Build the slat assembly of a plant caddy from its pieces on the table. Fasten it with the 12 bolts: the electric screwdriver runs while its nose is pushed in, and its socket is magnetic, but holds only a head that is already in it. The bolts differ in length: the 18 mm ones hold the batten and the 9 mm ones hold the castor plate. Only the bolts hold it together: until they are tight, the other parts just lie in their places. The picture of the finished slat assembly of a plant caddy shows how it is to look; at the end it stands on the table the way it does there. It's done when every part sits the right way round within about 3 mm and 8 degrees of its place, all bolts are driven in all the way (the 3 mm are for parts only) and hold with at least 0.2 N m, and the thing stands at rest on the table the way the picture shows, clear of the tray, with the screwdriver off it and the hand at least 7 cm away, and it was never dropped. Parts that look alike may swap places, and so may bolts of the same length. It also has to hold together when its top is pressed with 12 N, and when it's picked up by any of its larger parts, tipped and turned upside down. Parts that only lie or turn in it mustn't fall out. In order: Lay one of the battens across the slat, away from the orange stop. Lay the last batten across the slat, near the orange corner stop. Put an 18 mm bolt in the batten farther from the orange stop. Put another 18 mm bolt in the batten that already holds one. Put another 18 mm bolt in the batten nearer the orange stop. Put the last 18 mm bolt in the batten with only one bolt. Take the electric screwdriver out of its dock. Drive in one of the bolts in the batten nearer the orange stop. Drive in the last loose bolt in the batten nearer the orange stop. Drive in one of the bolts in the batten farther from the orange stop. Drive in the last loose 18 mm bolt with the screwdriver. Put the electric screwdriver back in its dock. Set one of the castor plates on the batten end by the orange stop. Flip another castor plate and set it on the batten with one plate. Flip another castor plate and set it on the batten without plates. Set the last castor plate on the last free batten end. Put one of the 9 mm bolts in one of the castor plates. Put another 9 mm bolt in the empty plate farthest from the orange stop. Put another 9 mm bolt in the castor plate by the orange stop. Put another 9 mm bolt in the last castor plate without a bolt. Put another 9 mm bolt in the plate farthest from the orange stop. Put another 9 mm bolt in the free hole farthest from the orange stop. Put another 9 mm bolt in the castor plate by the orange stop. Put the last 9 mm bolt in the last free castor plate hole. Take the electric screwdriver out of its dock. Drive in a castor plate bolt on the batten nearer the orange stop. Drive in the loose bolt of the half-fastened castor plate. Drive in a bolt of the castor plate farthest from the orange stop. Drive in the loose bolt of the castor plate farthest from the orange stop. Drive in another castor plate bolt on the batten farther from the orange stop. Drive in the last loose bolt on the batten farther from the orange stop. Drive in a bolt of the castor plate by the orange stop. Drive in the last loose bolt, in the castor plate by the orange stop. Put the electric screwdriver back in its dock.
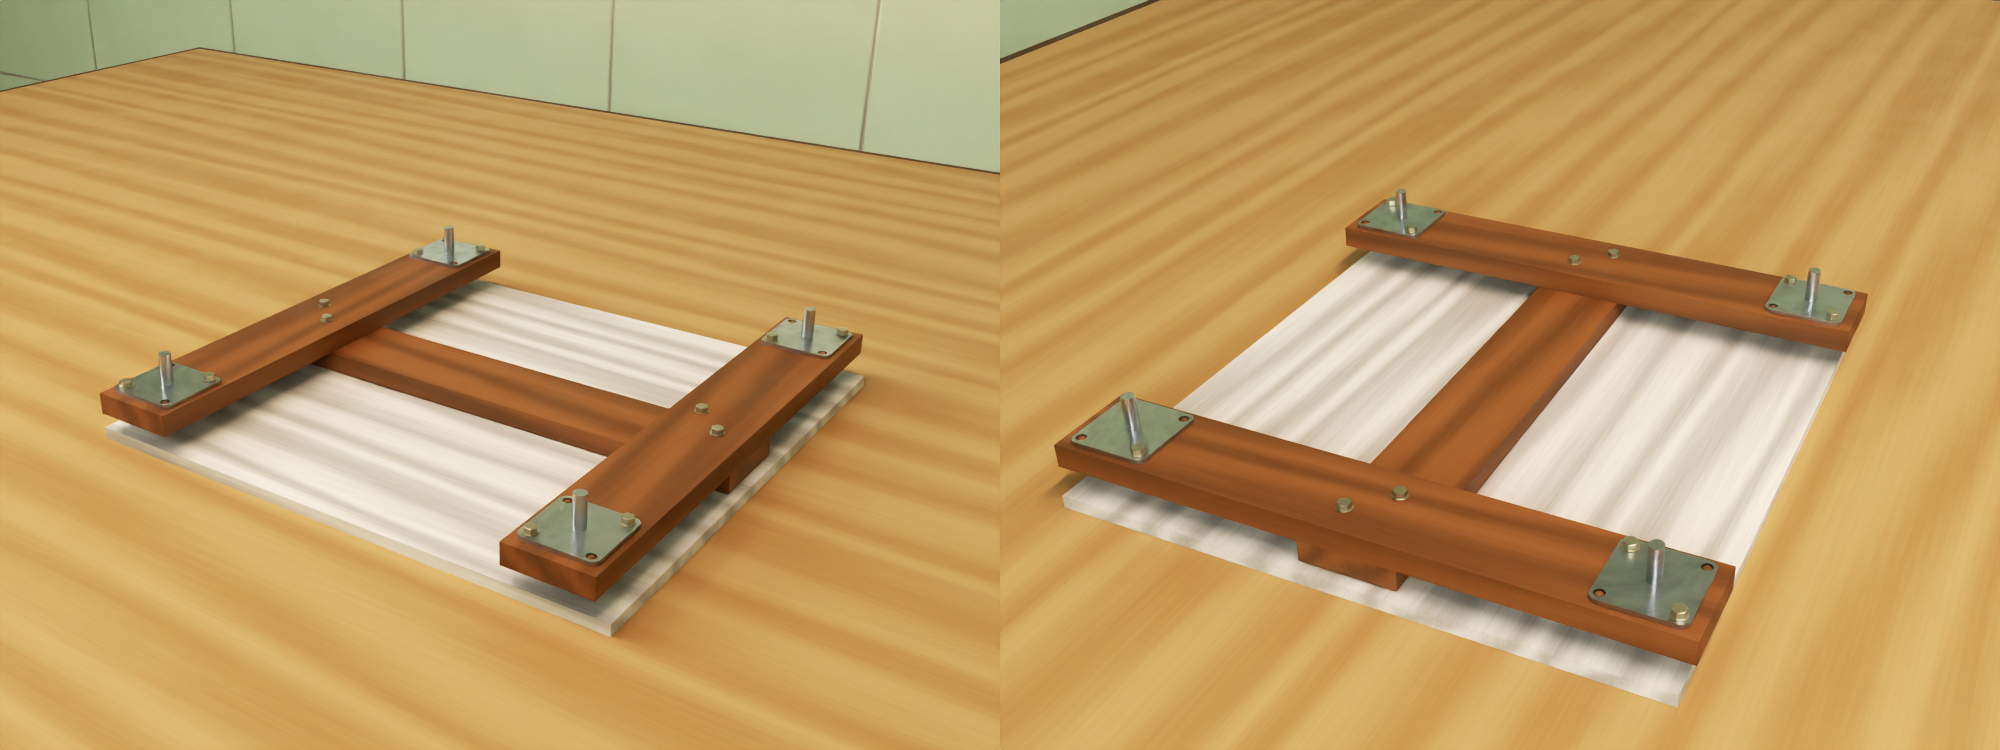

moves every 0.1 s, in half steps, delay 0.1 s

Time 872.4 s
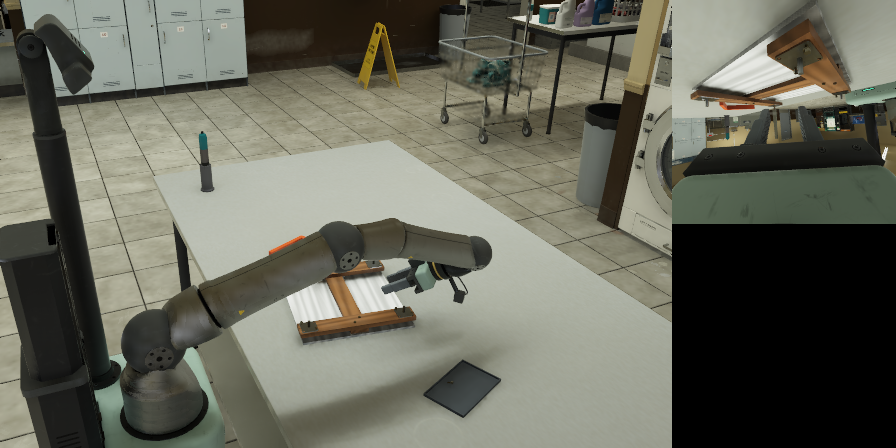C527 R534707573419553527468499405040e505649516

B501440501
B502436501
B501435500
B501436500
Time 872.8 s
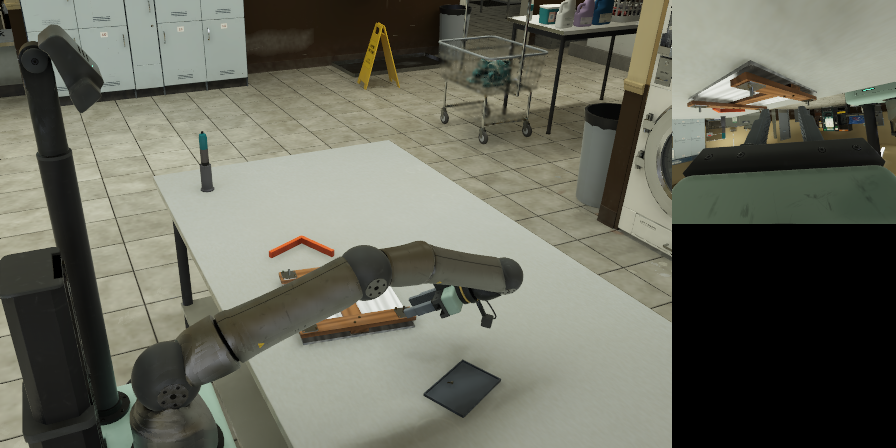C527 R546707547419553527468499405040e517649490

B501439500
B501442500
B501449500
B501457500
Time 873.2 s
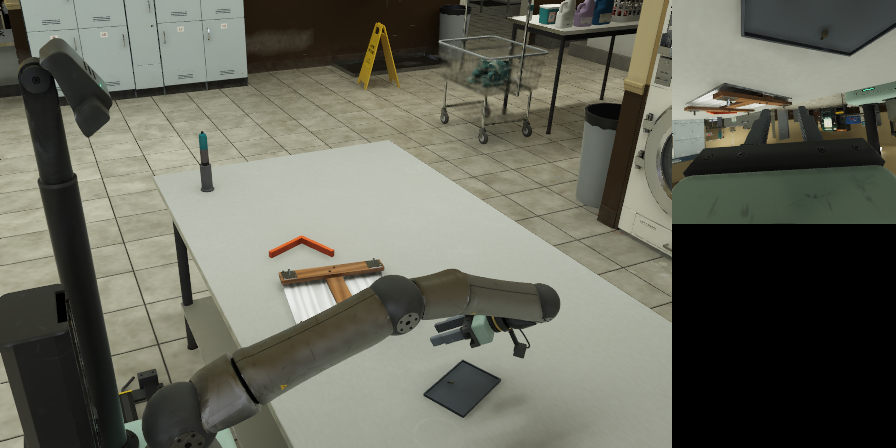C527 R556707526419553527468499405040e526649472

B501465500
B500474500
B500485500
hold
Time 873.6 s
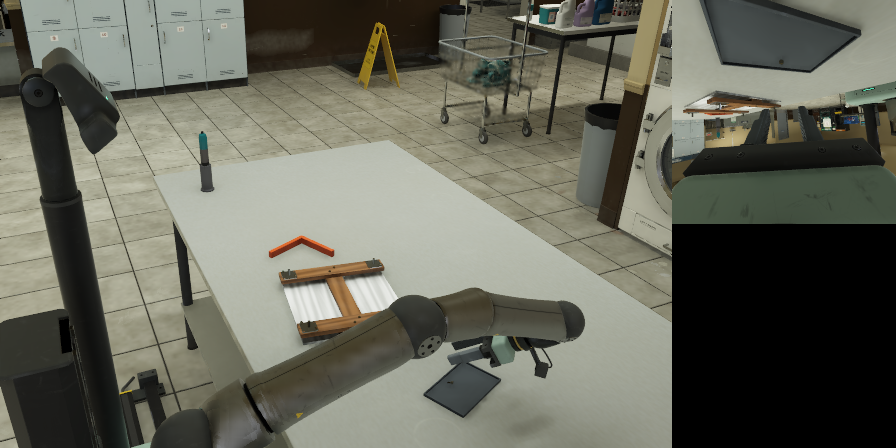C527 R562707513419553527468499405040e533649455

hold
hold
hold
hold
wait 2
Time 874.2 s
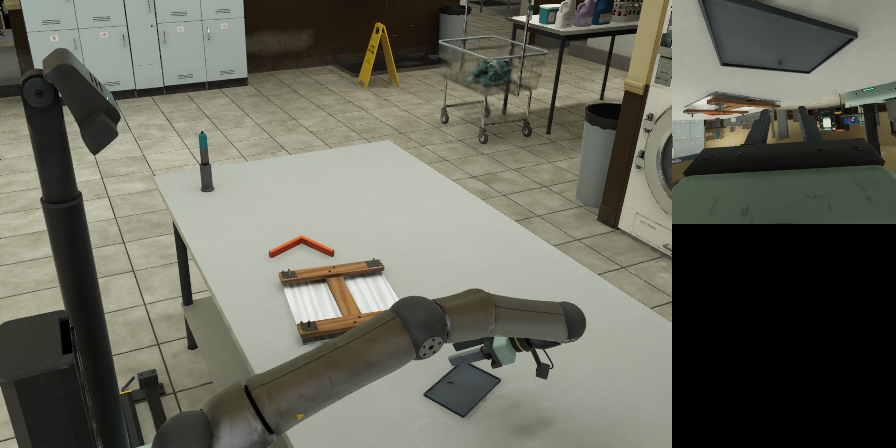C527 R561707513419553527468499405040e533649456

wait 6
R500504500
R500524500
R498544501
R498550501
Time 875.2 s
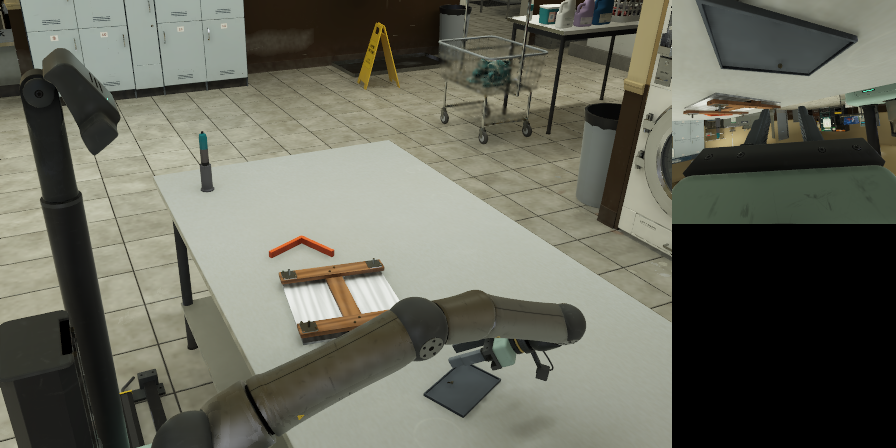C527 R561711513419553527468499405040e534652456

R498548501502502499500
R500536500
R500524500
hold
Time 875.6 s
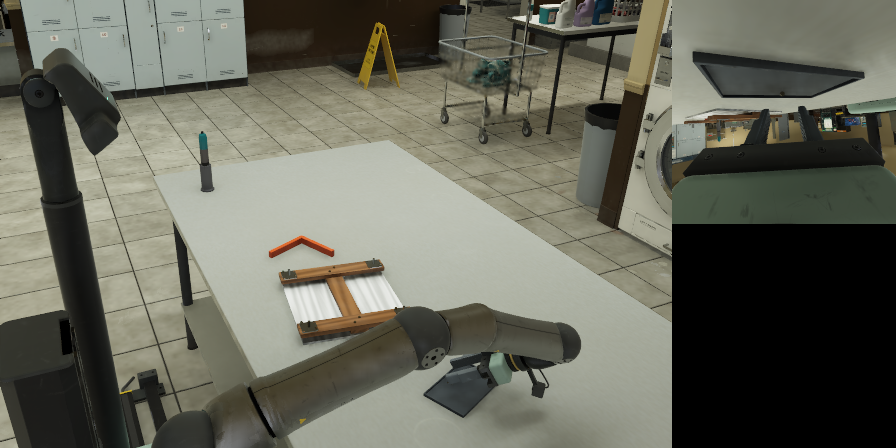C527 R561720513420553528467500406040e535656456

R500502500
hold
hold
hold
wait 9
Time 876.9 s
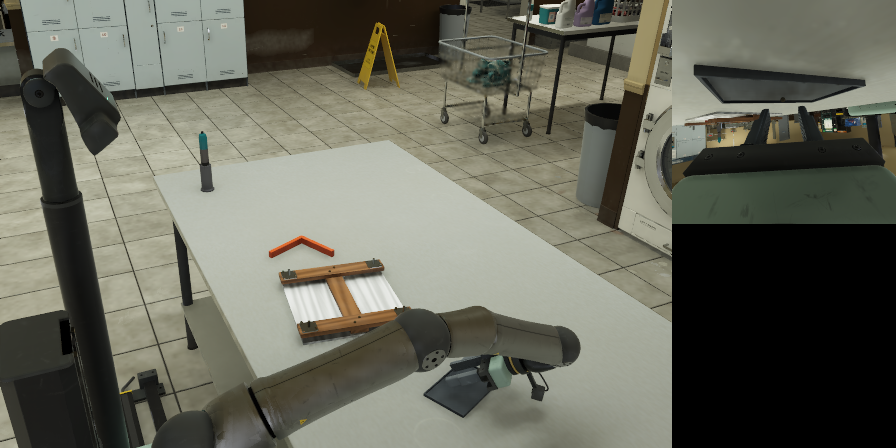C527 R561721513420553528467500406040e535656456

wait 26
R500500500500500500473
hold
hold
hold
hold
R502502499
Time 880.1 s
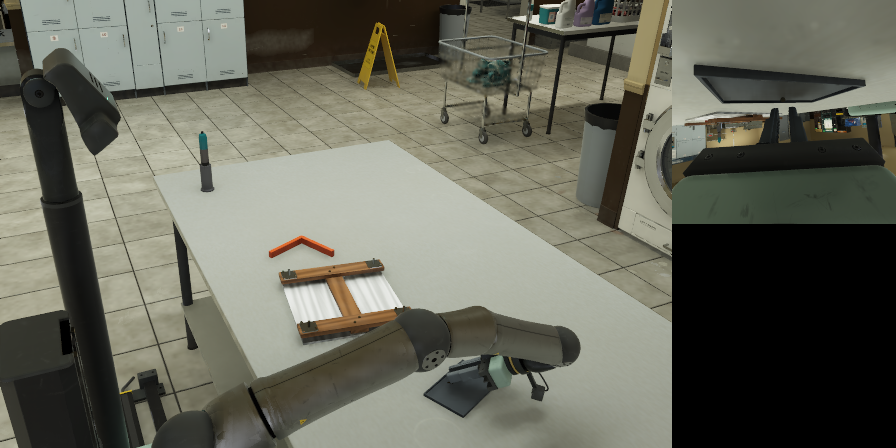C527 R561721513420553528467500406013e535656456

R502506499500502500500
R502508499
R503506501
R501506502
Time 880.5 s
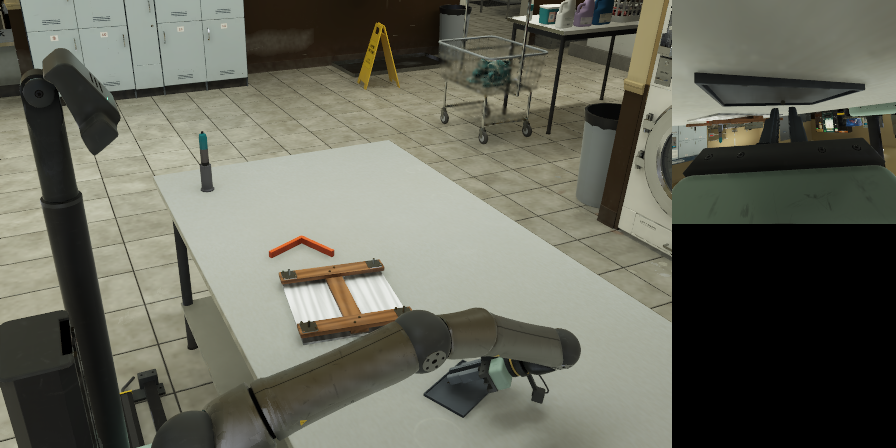C527 R562722513420553529466500406013e535656456

R500508500
R500508500
R503506501
R500504500
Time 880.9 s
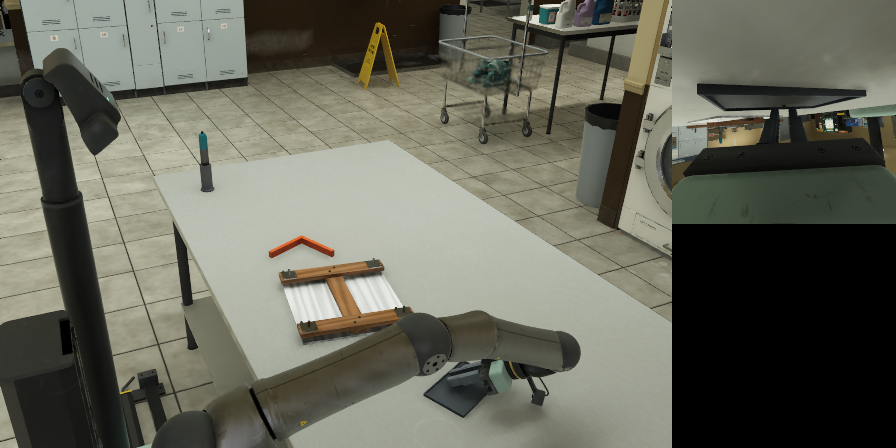C527 R562723513420553529466500406013e535658456

R500504500
R500502500
R500504500
hold
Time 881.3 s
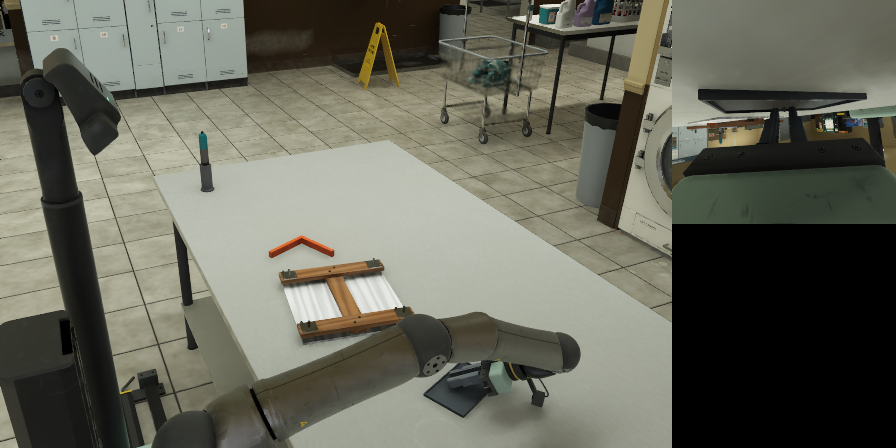C527 R562724513420553529466500406013e536659456

R500500500
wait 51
R500498500
hold
R498500501
R498500501500500500487
hold
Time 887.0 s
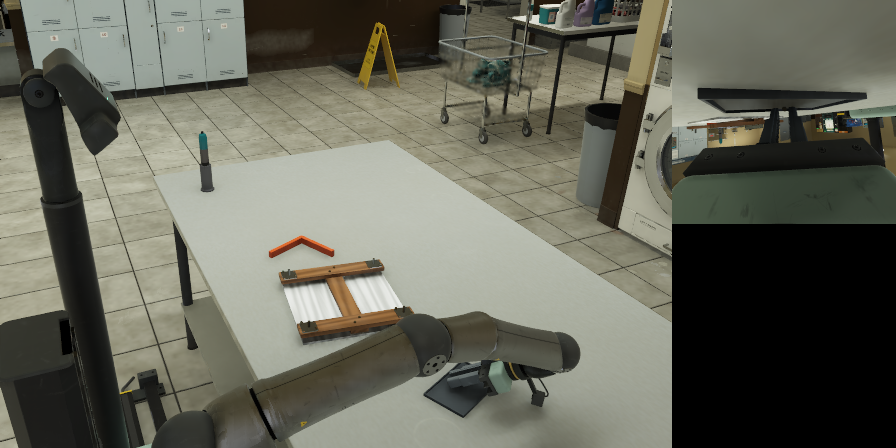C527 R562724513420553529466500406013e536658456

R500500500
hold
R500492500499500498500
R503470501497502495500
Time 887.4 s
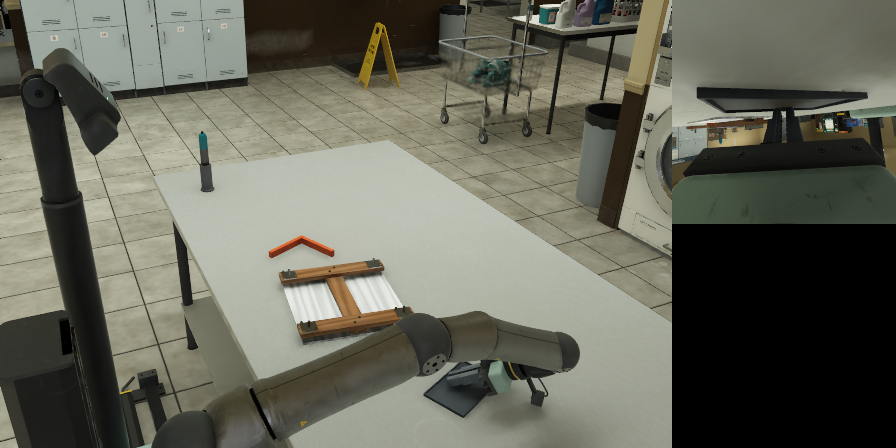C527 R562724513420553529466500406006e535658456

R504448507493508483500
R503432514487516466500
R501434520479520452500
R503462523473524444500
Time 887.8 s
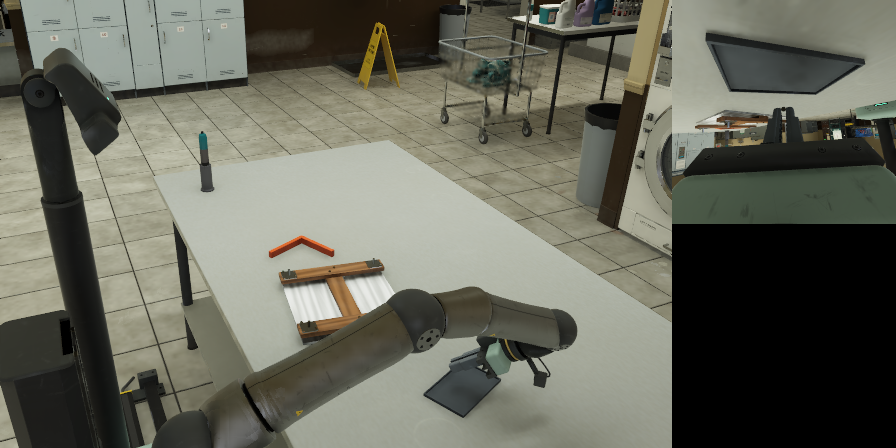C527 R562712515434569530458500409006e526634457

R502490526467526443500
R502498526464526444500
R503498528462526445500
R506500528461528448500
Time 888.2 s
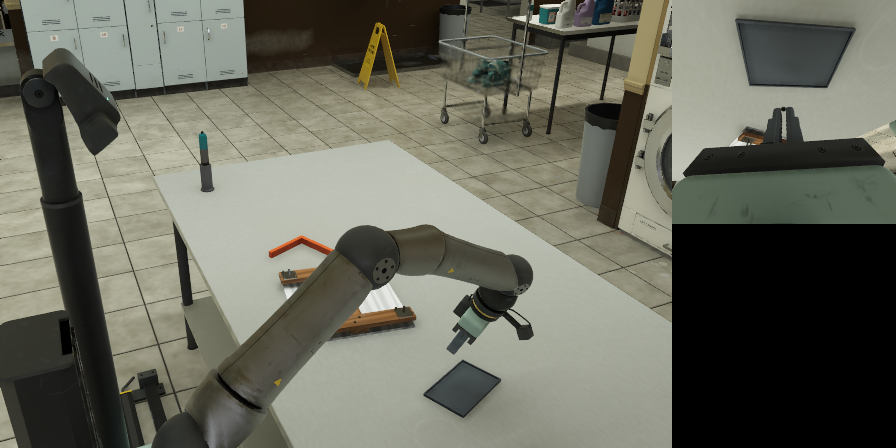C527 R563709521475595518441500419006e506617466

R504502529458526450500
R504504529454526452500
R504504529453526455500
R505504527452526460500
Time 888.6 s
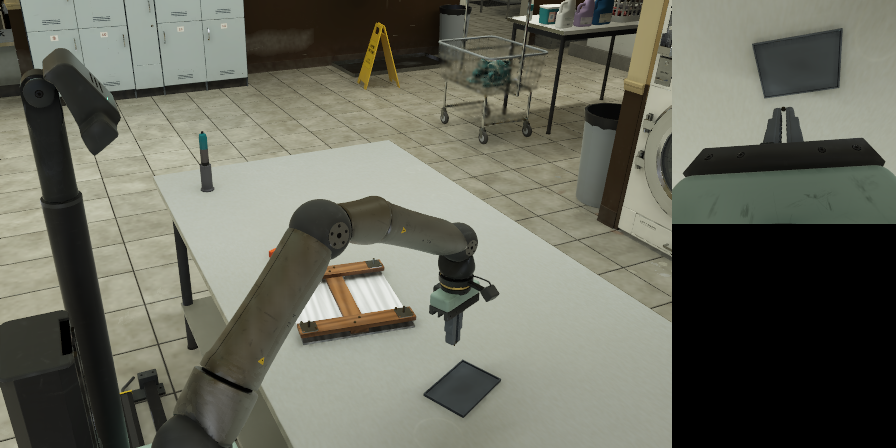C527 R564709527512598487426501433006e490621484

R504504525454524464500
R502506521460518471500
R501506515469514480500
R503506510479510486500
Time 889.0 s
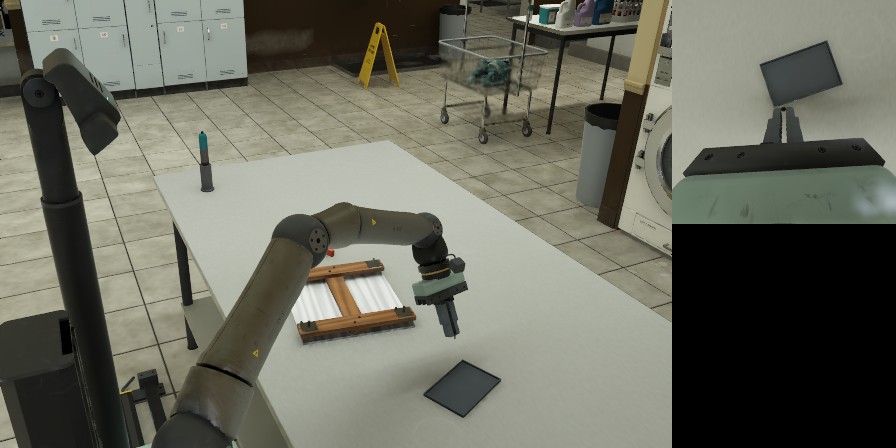C527 R564709532529586458417501445006e486635496

R501504506487506493500
hold
hold
hold
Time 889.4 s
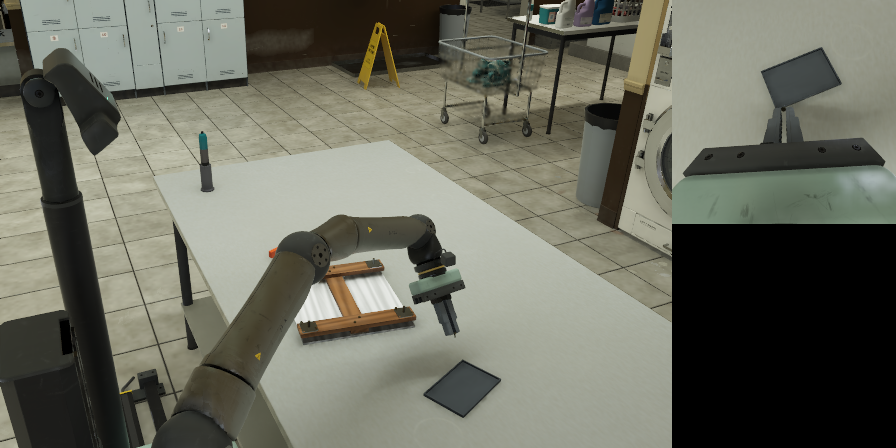C527 R565710534532579447414501449006e487644500

R500500500
hold
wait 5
B500505500
B500513500
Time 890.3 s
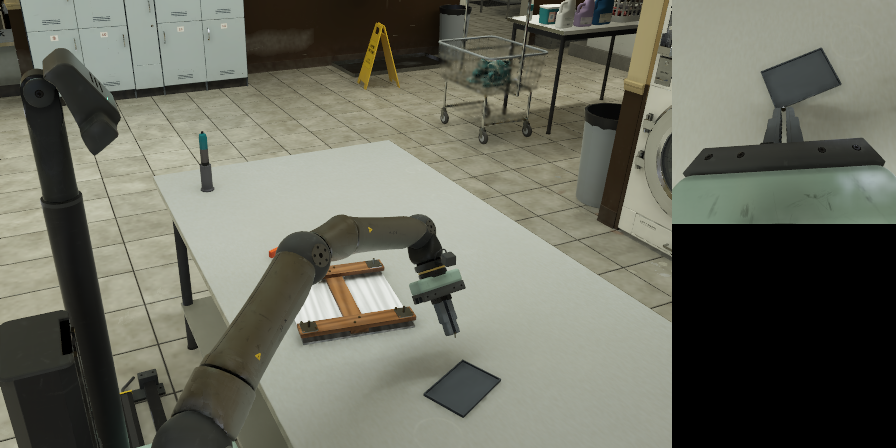C527 R565710534532579447414501449006e487644500

B500523500
R500500500499500498500 B499532500
B499541500
R498500501 B500548500
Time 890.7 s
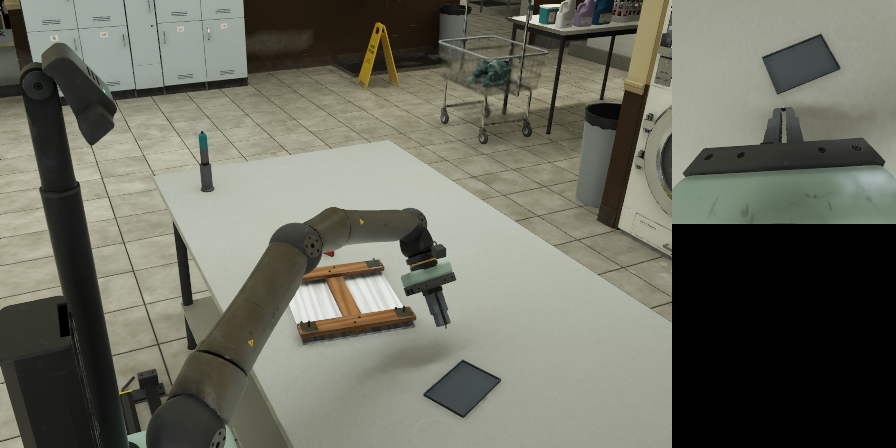C527 R559710546532579447414501449006e480644513

B499554500
B498559500
B499563500
B499565500
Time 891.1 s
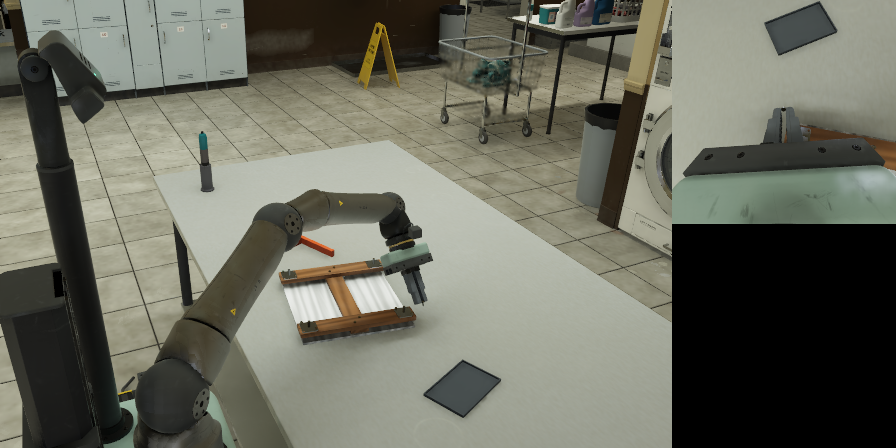C527 R548710570532579447414501449006e469644537

B499566500
B499567500
B498565500
B499562500
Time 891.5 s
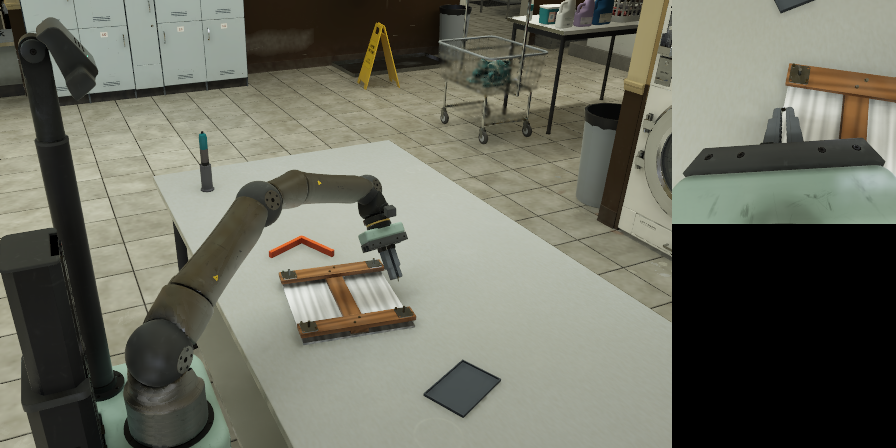C527 R537710594532578447414501449006e460644557

B499558500
B499553500
B500546501
B499539500
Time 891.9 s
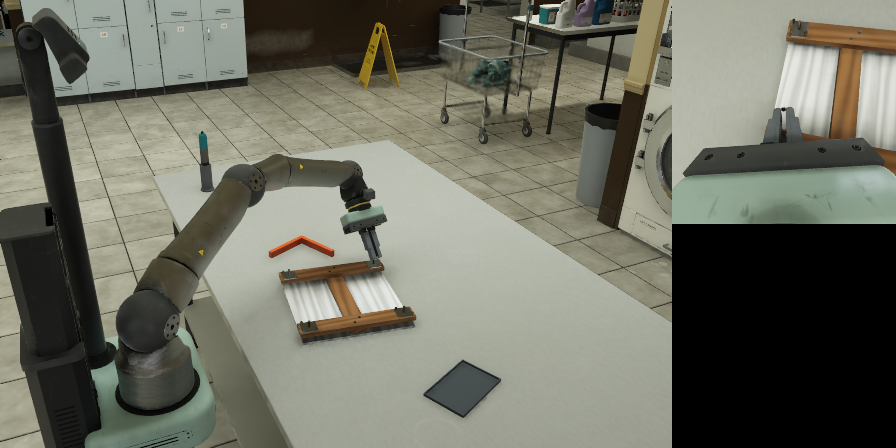C527 R525710619532578447414501449006e447644585

B499531500
B500522500
B500513500
hold
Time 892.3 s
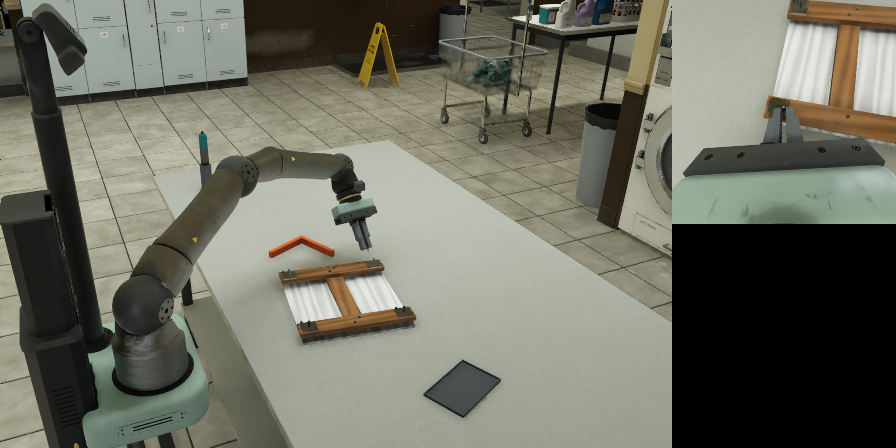C527 R521710629532578447414501449006e442644595

hold
hold
hold
hold
hold
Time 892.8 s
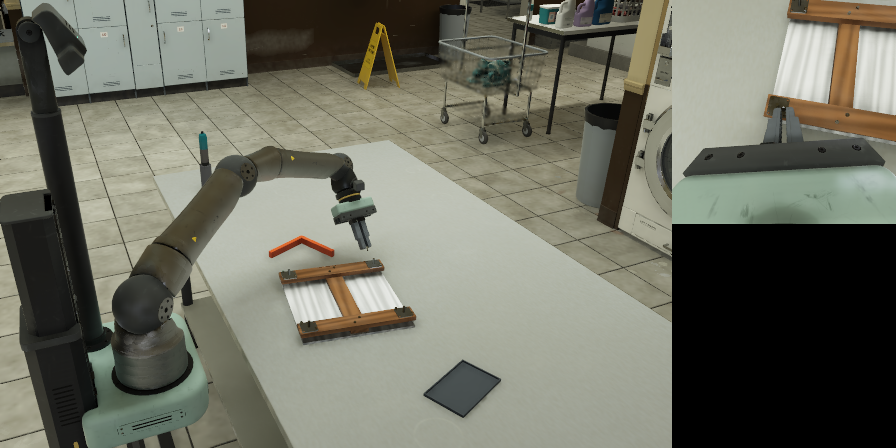C527 R521710629532578447414501449006e442644595

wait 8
R500504500
R500520504
R498534510499500503500
R498532510
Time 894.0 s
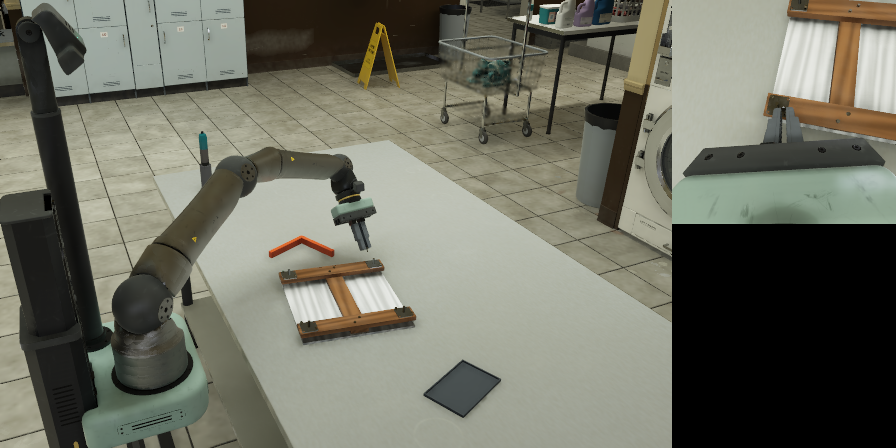C527 R521713629532579447414501449006e443647596

R500524504499502503500
hold
R500504500500500500500
hold
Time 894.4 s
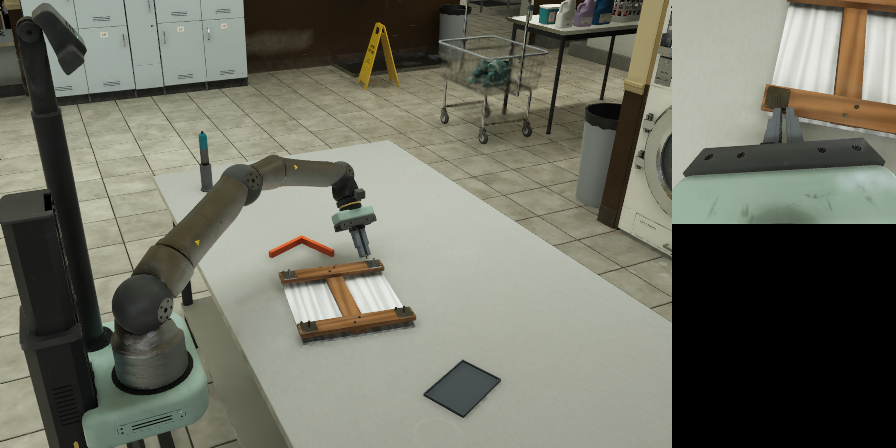C527 R521717630530579446413499450006e444650596

hold
hold
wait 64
R503504496504498498500
R502508492509496495500
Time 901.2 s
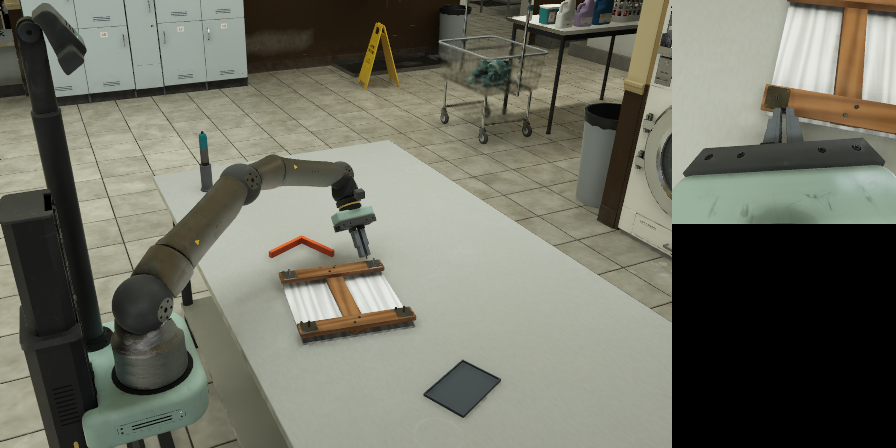C527 R520717630531579446414499450006e444650596

R501508493
R501506497
R503506501
R500502500
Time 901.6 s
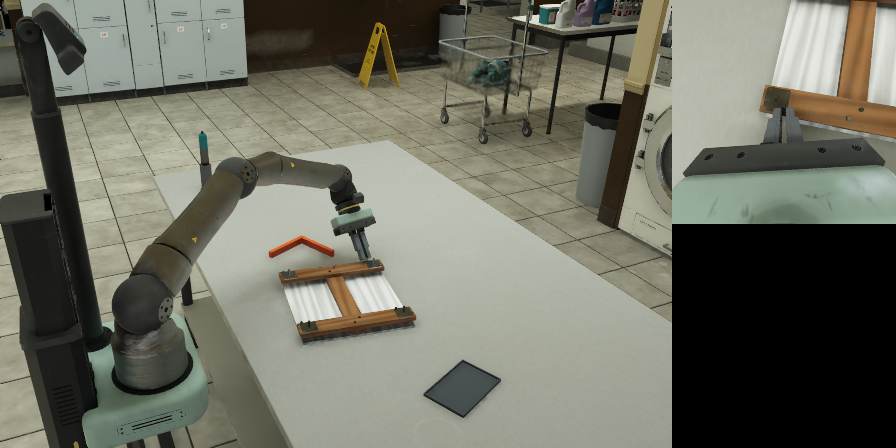C527 R521719629533580450414503448006e442646596

R500504500
hold
R500504500
hold
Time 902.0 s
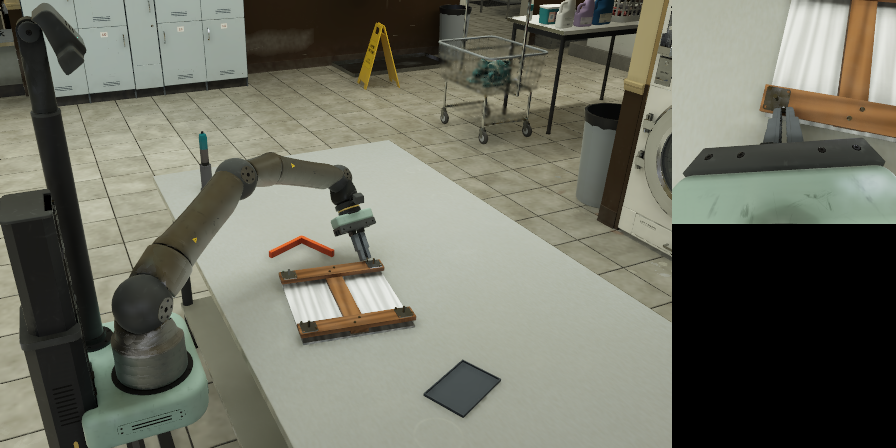C527 R521719629533580450414503448006e442647596

R500502500
R498502501500500500500
hold
R498502501
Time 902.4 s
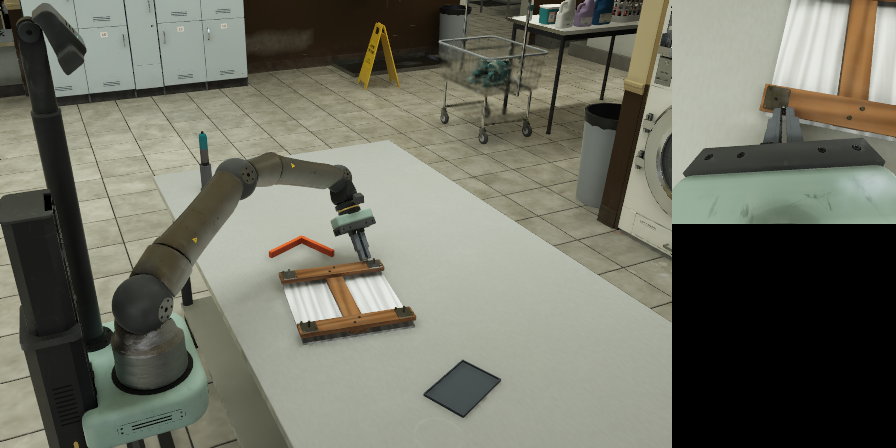C527 R521719629533580450414503448006e442647596

hold
R499502503
hold
R499504503
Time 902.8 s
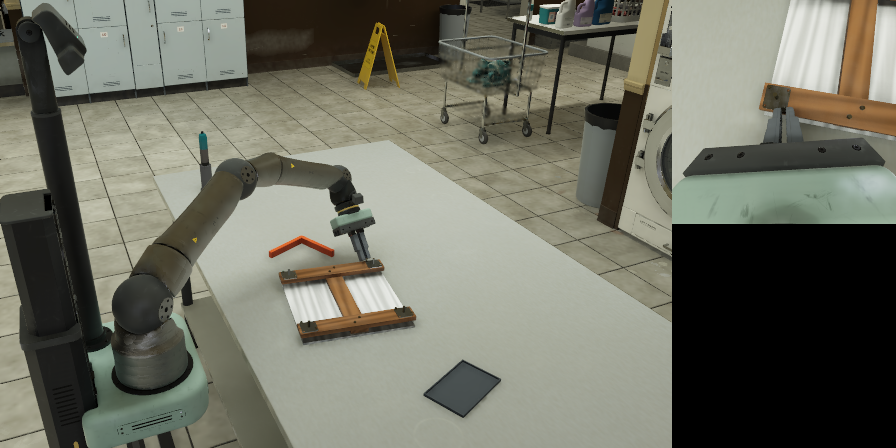C527 R521719630533580450414503448006e442647596

R500504500509500504500
R500502500518500509500
R500504500523500513500
R500502500524500515500
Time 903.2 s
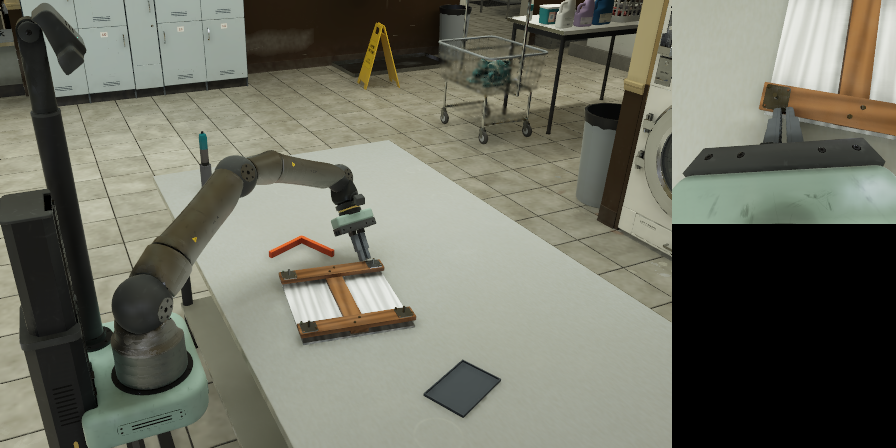C527 R521720630530585457414504449006e443641593

R502504499523500513500
R502504499520500512500
R501504497514500509500
R502504499507500505500
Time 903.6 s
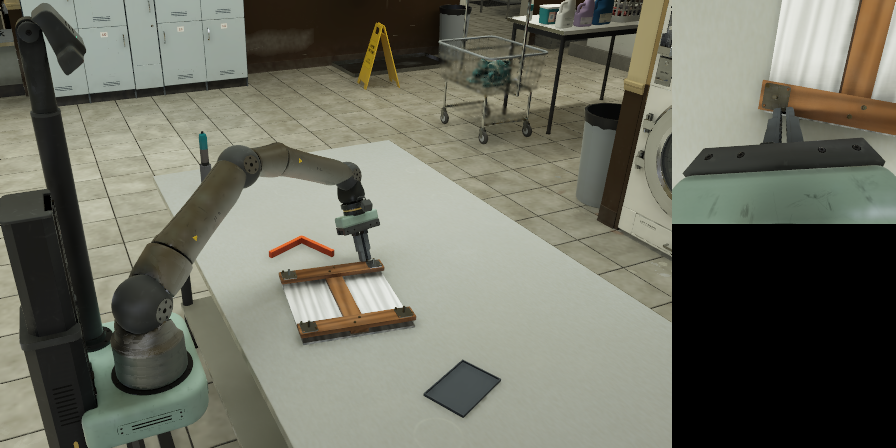C527 R521720629522593470414504449006e446636589

hold
hold
hold
hold
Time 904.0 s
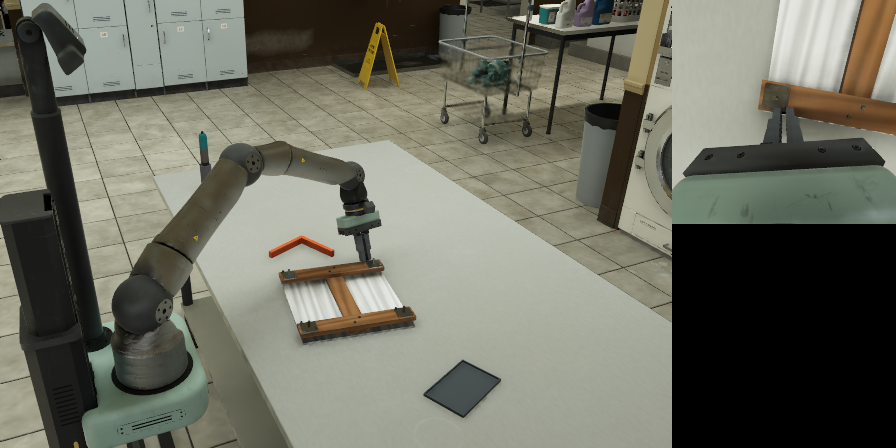C527 R521720629520594473414504450006e447634588

hold
hold
hold
hold
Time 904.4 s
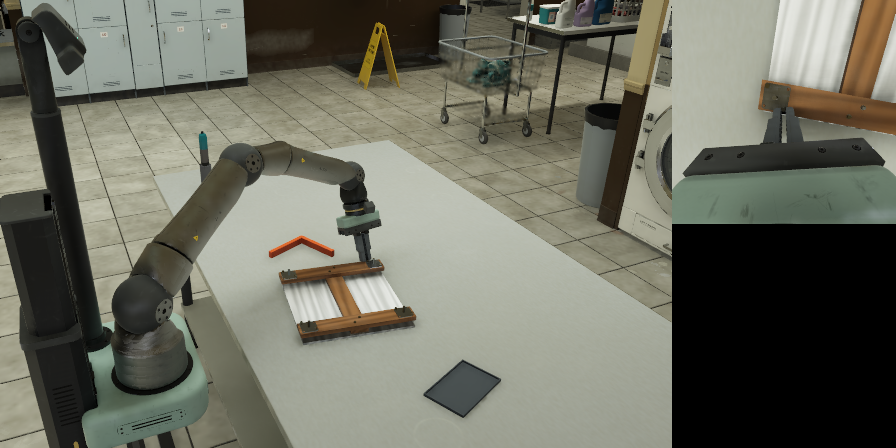C527 R521720629520594473414504450006e447634588

hold
hold
hold
hold
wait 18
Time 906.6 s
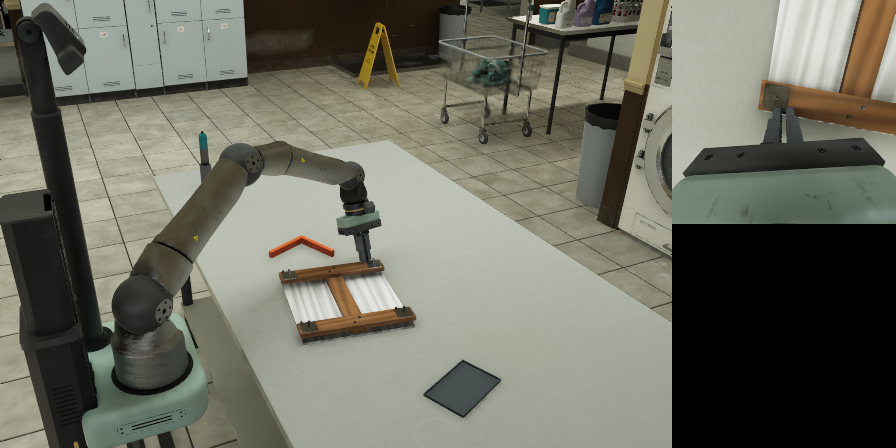C527 R521720629520594474414504450006e447634588

hold
hold
hold
hold
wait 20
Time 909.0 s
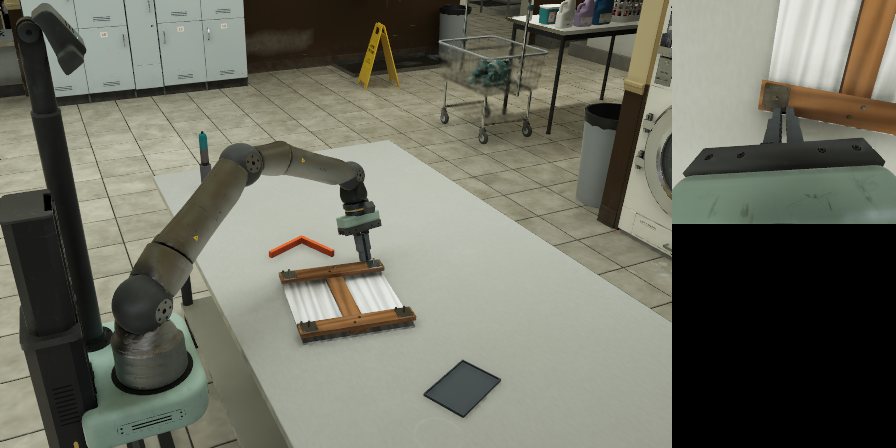C527 R521720629520594474414504450006e447634588

hold
hold
hold
hold
hold
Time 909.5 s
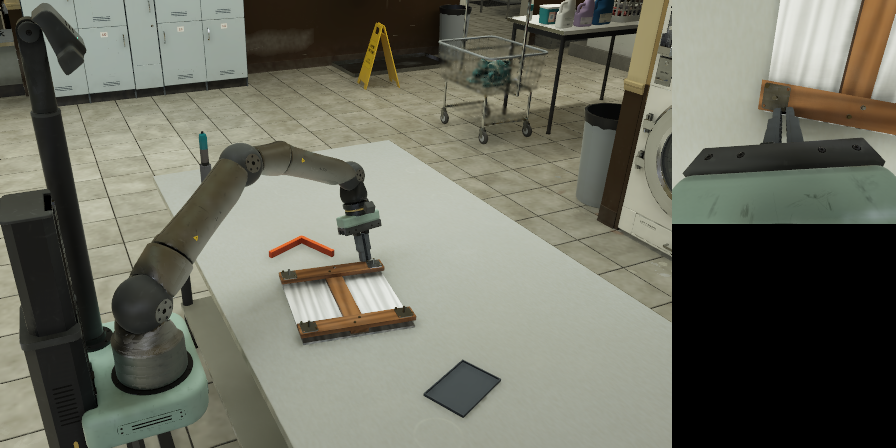C527 R521720629520594474414504450006e447634588

hold
hold
hold
hold
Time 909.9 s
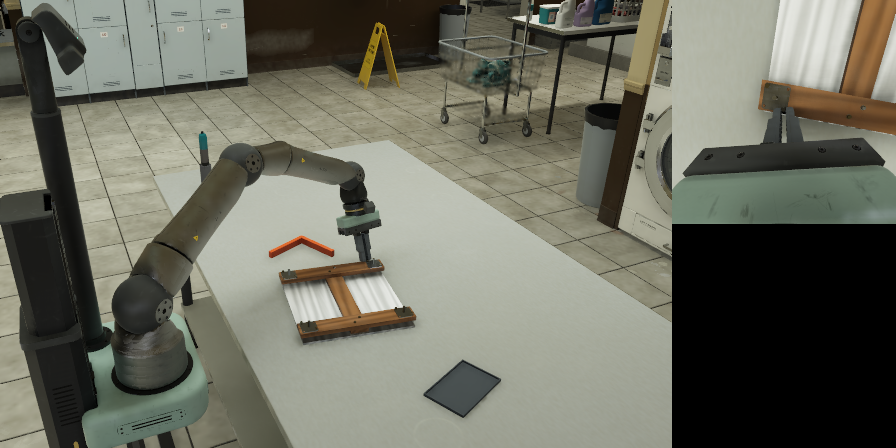C527 R521720629520594474414504450006e447634588

hold
hold
hold
hold
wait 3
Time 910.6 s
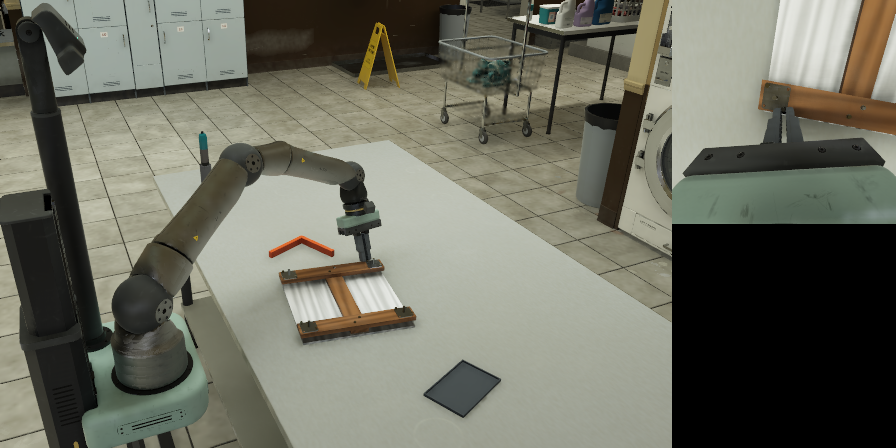C527 R521720629520594474414504450006e447634588

hold
hold
hold
hold
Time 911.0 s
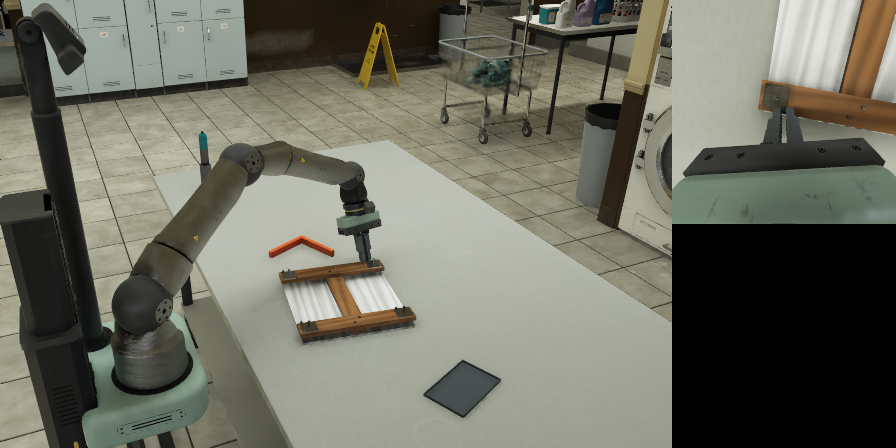C527 R521720629520594474414504450006e447634588

hold
hold
hold
hold
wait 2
